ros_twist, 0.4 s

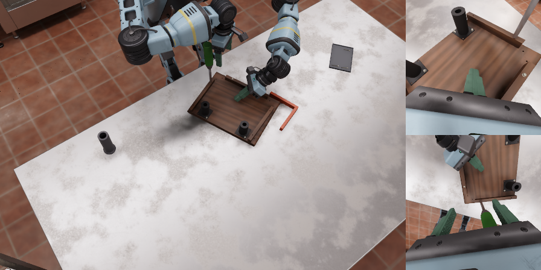R 439 -95 958, 8 3 -100, 49 -87 1, 84. L 543 -91 792, -24 -68 -69, -81 53 -25, 0. Base. Camera 1117 -696 1961, -39 29 -88, 59 81 1

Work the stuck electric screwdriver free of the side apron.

right_twist: {linear: {x: 0.000, y: 0.000, z: 0.000}, angular: {x: 0.00, y: 0.00, z: 0.00}}
right_gripper: {position: 0.084}
left_twist: {linear: {x: 0.000, y: 0.000, z: 0.000}, angular: {x: 0.00, y: 0.00, z: 0.00}}
left_gripper: {position: 0.000}
cmd_vel: {linear: {x: 0.000, y: 0.000}, angular: {z: 0.000}}
